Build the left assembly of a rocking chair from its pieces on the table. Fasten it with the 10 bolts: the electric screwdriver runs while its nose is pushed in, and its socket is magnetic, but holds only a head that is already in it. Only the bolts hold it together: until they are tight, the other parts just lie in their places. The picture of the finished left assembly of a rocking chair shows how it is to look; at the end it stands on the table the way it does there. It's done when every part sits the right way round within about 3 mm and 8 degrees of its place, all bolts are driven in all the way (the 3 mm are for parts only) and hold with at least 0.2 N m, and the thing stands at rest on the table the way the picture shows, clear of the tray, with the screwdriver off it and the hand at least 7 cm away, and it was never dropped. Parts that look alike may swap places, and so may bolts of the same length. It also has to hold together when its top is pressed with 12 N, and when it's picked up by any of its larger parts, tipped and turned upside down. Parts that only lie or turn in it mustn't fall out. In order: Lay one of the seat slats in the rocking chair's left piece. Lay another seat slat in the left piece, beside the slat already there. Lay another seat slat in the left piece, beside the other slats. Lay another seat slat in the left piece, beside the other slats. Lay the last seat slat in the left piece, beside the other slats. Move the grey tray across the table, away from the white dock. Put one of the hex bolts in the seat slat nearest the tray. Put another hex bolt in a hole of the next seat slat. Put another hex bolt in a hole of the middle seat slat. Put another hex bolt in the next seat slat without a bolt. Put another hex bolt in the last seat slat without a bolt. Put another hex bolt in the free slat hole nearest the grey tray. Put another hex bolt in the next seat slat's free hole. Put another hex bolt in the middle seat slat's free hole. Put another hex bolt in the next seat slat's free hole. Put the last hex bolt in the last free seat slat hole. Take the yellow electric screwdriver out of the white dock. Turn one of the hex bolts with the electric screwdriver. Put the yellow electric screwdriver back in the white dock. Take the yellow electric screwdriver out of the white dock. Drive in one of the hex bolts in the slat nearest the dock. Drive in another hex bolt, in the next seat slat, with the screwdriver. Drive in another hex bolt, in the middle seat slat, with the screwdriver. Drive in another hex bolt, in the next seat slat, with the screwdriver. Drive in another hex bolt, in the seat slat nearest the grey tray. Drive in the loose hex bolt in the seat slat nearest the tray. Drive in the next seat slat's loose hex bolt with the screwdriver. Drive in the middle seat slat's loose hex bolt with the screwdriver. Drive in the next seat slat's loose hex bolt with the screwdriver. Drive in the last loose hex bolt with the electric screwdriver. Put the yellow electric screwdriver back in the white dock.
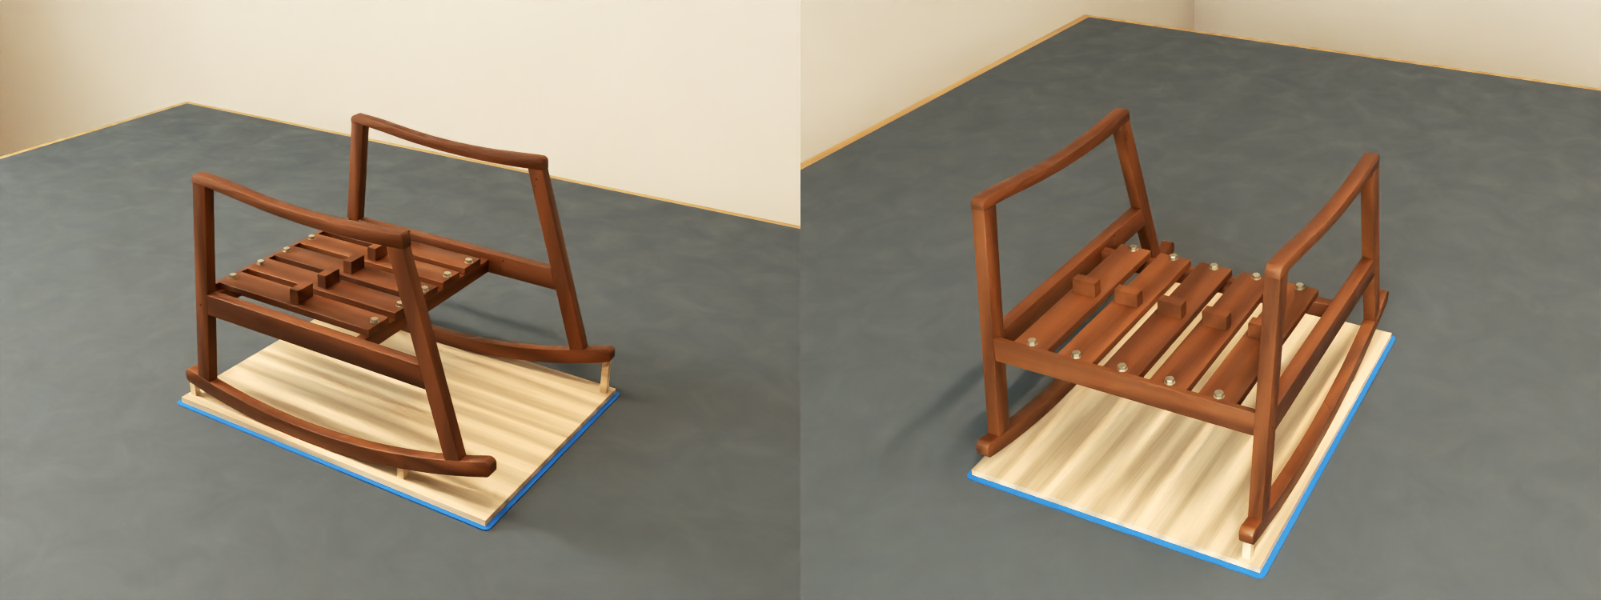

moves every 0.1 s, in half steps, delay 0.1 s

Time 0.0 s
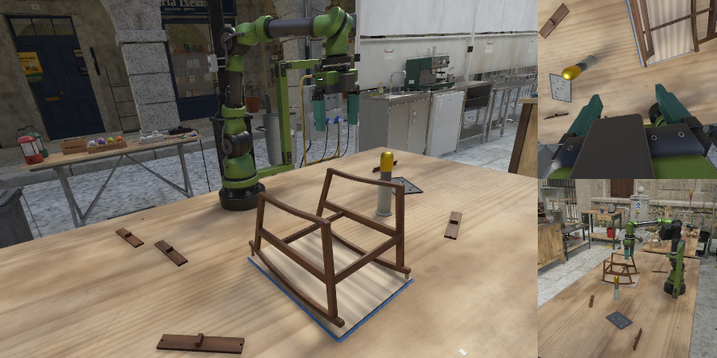C520 R542533423500600500412500453094e480472470

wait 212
R502500501500500500460
R509504509500500500460
R518510521500498500460
R531522536502492501500
R543530552503486499460
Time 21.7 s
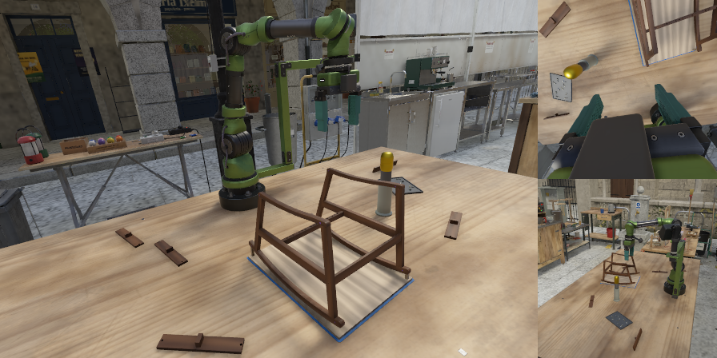C520 R545534426500600500412500452077e481473470

R554538566504476497460
R559542573506466497462
R561542577509460496500
R563542578510458494500
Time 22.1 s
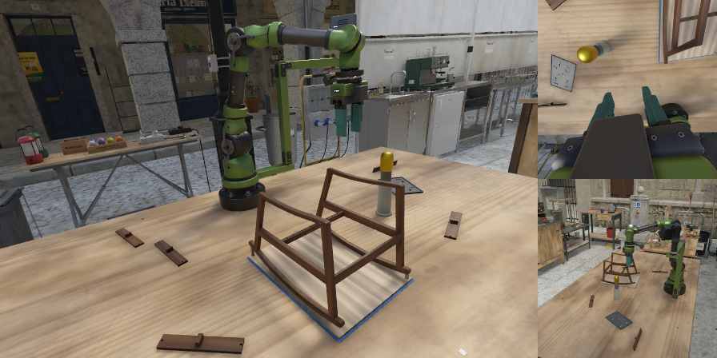C520 R557543441501600504424503435036e487474469

R561542579508458493500
R558542580508458493500
R557540581509458491500
R556542579510458489500
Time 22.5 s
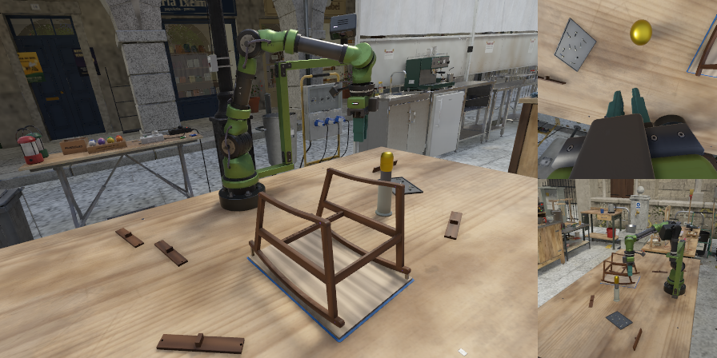C520 R570552458503599511449511415018e496477467

R557542577510460489500
R557540577510462489500
R558540580509462487500
R560540580509460487500
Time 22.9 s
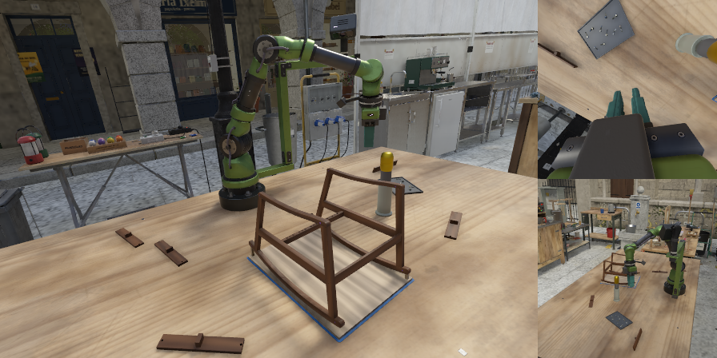C520 R583561475506598519477520405018e507482465

R557540581510462485500
R555542580510462485500
R558542580509462482500
R561544579509464482500
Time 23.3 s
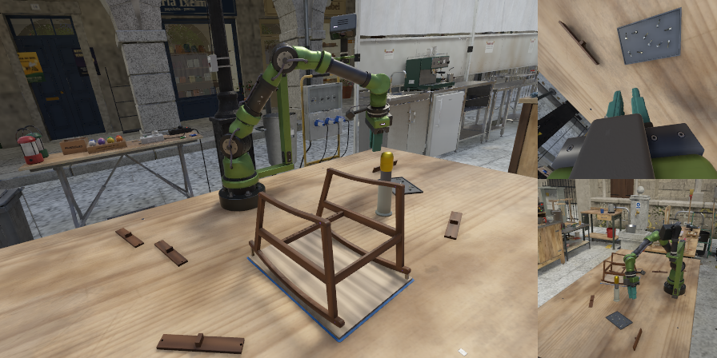C520 R595570493509595529508528404018e519491465

R559546578510466480500
R556548579510466480500
R552550579509470482500
R545552573506476485500
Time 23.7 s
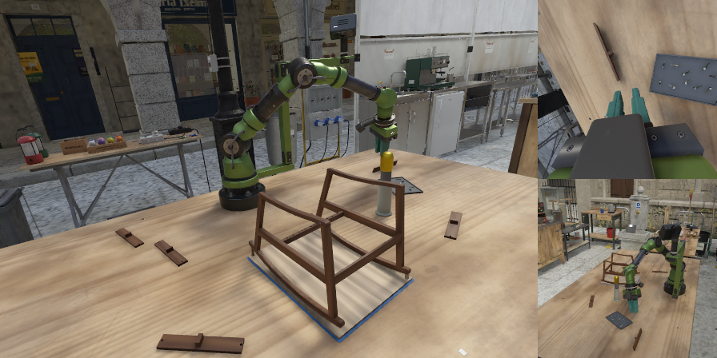C520 R607580511512592538537532412018e531503468

R535548559504484488500
R523540543504492493500
R513530527502496496500
R508522515
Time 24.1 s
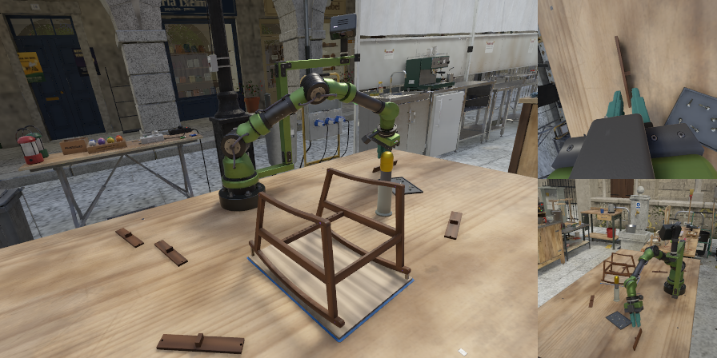C520 R614590523514589542548531418018e538513473

R505514507
R502510505
R500510504
R498510504
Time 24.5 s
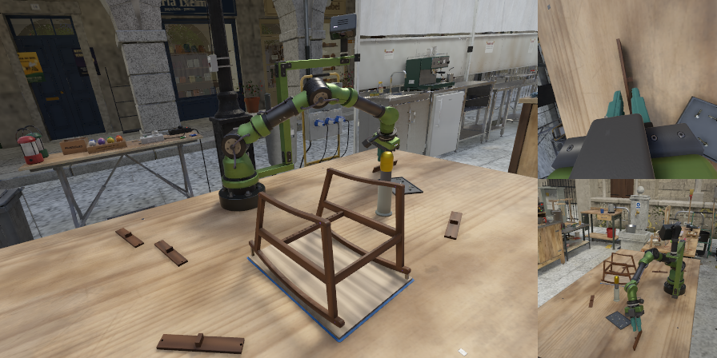C520 R615593525514589542548531418018e539514474

hold
hold
hold
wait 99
R500504500
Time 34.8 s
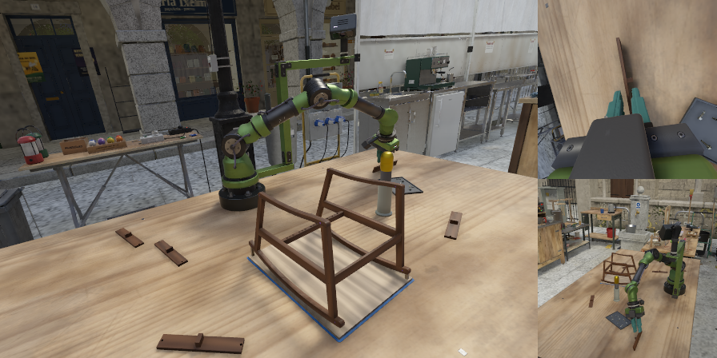C520 R615594525514589542548531418018e539515474

R498512504503500499500
R497516505
R498514504502500501500
R499510502
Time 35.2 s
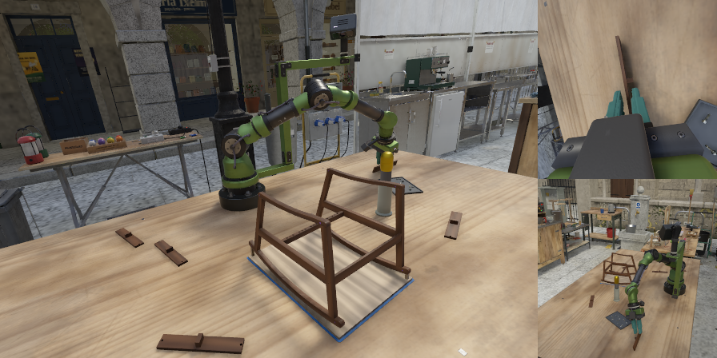C520 R614597526514589544548532419018e539516473

R499508502
hold
R499502502
R500502500500500500482
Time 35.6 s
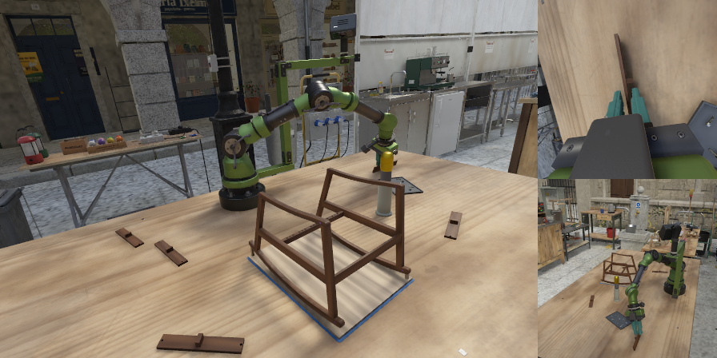C520 R614598526514589544548532419018e540516473

hold
R500500500
hold
hold
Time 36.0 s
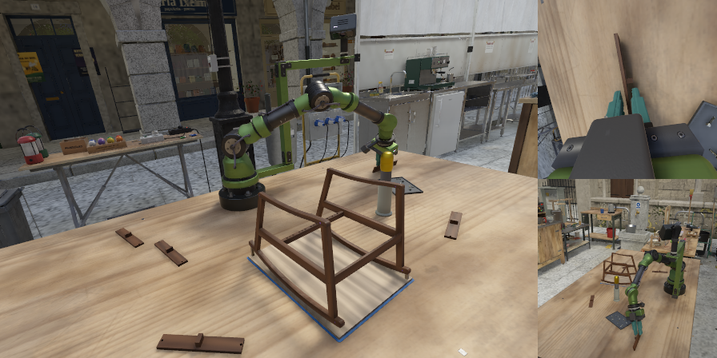C520 R614598526514589544548532419008e540517473

hold
hold
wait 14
R500496500
R498488499
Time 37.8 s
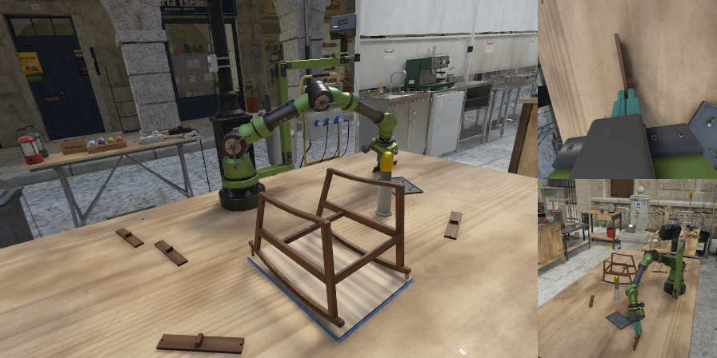C520 R614598526514589544548532419005e540516473

R494478490499502502500
R485470477497506505500
R473464461490516511500
R464460448483528520500
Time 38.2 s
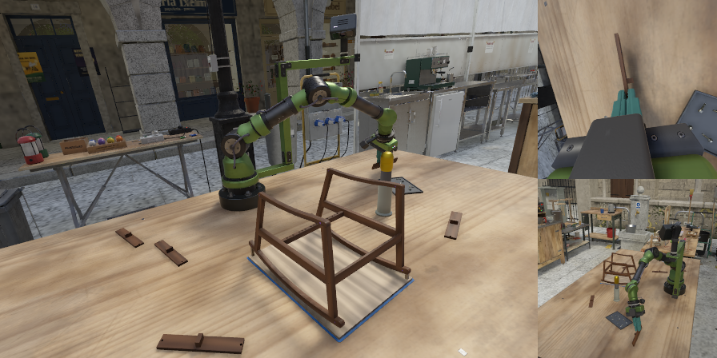C520 R611592521513591540542531415005e536510472

R461462441477538526500e472454510
R461468441475542530500e478468502
R459476440474546529500e484478501
R458480438473548526500e487482500
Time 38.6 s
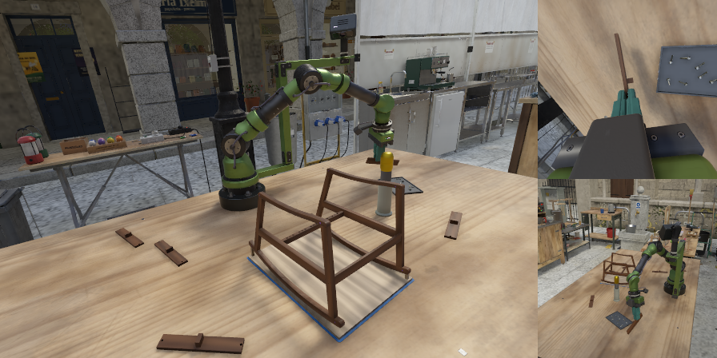C520 R602585509503598521508521403005e531502473

R458484438473548526500
R455490439471546526500e493490501
R454494440469546525500
R457496439470548523500e500500496
